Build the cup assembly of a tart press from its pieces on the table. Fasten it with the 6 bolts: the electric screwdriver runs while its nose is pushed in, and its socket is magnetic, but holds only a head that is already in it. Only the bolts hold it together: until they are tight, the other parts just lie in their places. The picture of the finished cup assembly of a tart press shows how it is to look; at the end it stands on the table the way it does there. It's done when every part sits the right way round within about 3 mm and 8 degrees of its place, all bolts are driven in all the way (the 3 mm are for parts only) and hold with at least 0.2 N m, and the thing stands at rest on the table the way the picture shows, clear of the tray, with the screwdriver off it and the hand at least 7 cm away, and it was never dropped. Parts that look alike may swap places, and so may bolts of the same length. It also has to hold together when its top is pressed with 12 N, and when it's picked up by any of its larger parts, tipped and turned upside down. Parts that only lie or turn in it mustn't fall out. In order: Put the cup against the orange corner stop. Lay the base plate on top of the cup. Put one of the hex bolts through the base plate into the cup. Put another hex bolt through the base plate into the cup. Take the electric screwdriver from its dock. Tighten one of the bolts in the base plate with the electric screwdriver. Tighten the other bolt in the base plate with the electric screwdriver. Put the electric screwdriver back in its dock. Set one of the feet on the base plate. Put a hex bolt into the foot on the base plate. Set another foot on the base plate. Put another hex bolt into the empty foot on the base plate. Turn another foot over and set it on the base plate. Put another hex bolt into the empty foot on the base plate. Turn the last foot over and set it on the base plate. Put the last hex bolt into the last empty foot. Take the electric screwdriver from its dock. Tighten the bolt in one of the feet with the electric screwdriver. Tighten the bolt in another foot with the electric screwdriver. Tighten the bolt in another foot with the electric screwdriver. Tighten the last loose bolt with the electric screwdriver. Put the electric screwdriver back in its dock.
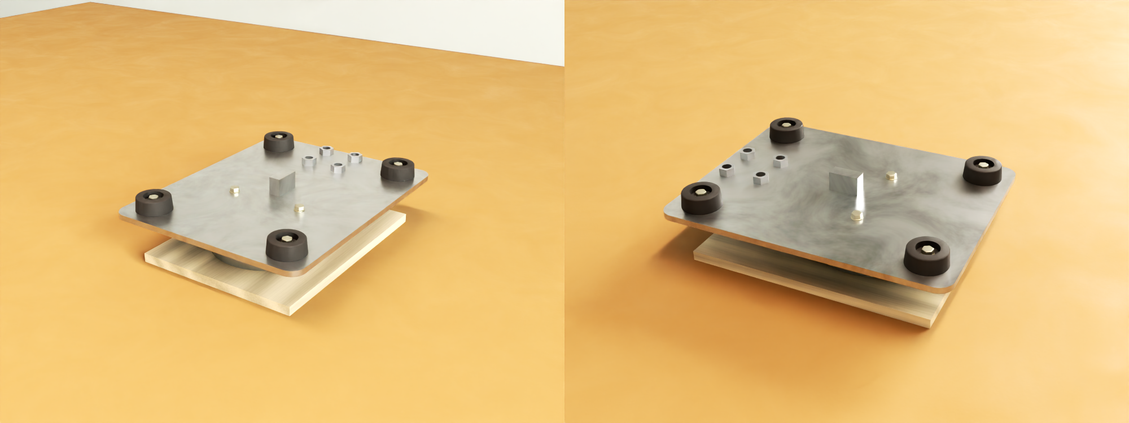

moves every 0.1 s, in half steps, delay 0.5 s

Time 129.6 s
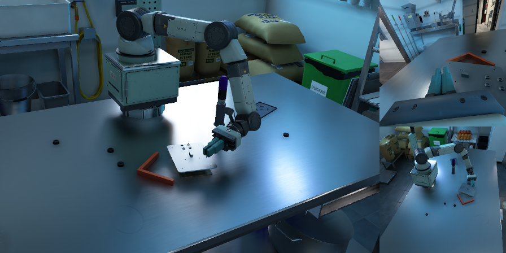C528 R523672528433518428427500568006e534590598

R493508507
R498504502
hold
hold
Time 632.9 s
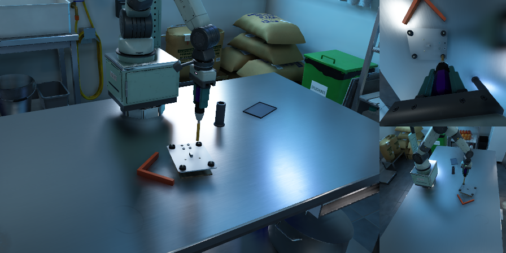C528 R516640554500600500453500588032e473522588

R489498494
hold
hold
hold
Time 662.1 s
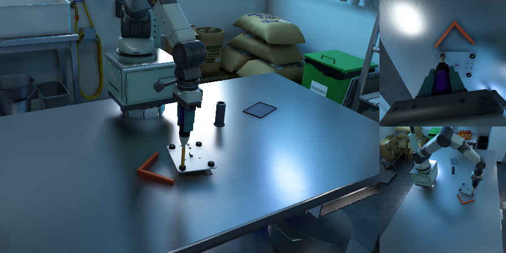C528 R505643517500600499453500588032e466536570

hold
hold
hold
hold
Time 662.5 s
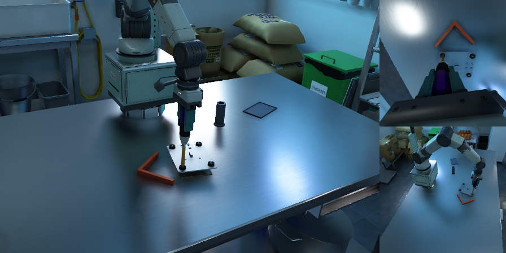C528 R505643517500600499453501588032e466536570

hold
hold
hold
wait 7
R500500500
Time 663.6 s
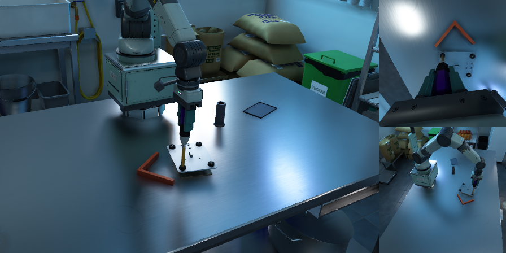C528 R505643517500600499453501588032e466536570

hold
R500500498
R500500498
hold
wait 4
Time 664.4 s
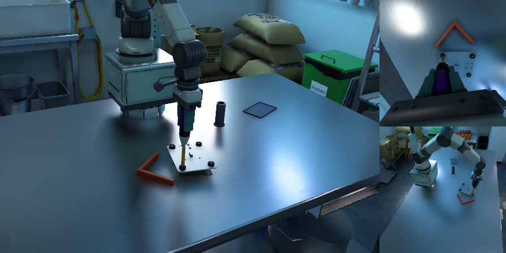C528 R505643516500600500453500588032e466536570

hold
R500504500
R500506500
hold
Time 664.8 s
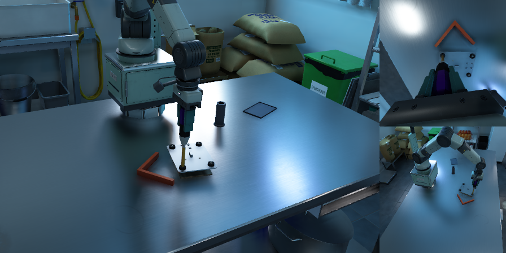C528 R505643516500600500453500588032e466537570

R500506500
hold
R500506500
R502508502
hold
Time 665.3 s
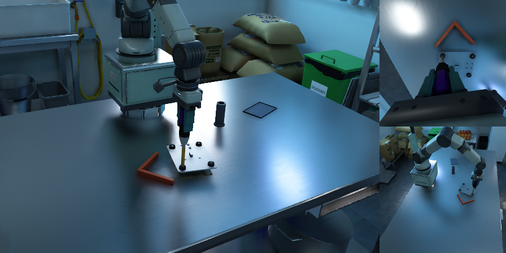C528 R505643516500600500453500588032e466537570

hold
R500506500
hold
R500508500
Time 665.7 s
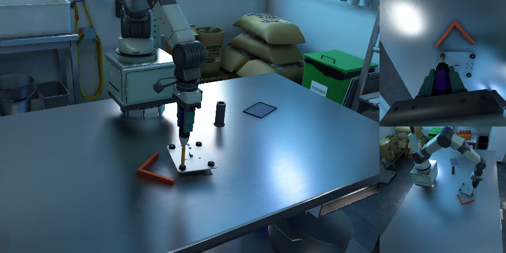C528 R504643516500600500453500588032e466537569

hold
hold
hold
hold
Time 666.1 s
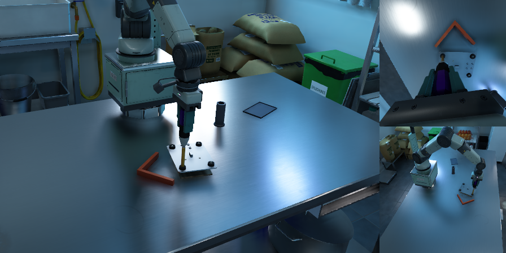C528 R505644516500600500453500588032e466537569

R502508500
hold
hold
hold
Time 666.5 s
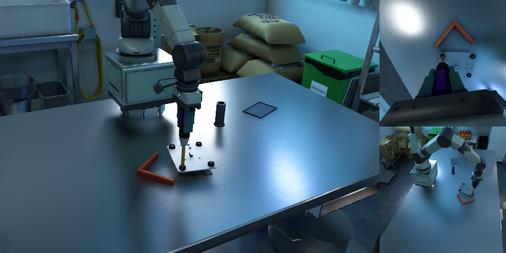C528 R505644516500600500453500588032e466537569

R500508502
hold
hold
hold
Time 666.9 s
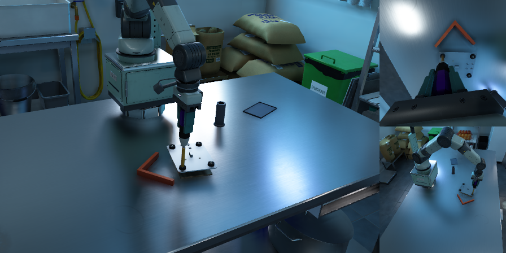C528 R505644516500600500453500588032e466537569

hold
hold
hold
R502508500
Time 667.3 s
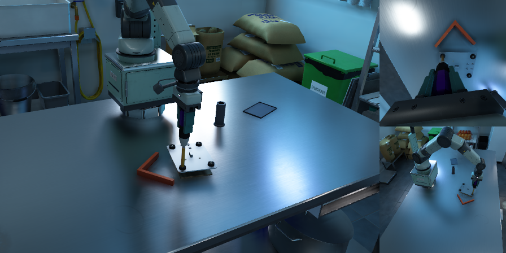C528 R505644516500600500453500588032e466537569

hold
hold
hold
R500508502
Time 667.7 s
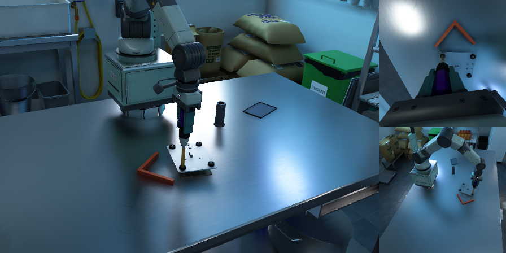C528 R504644516500600500453500588032e466537569

hold
hold
hold
hold
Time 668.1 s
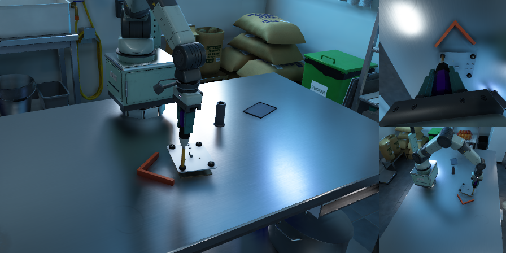C528 R505644516500600500453500588032e466537569

hold
R502508500
hold
hold
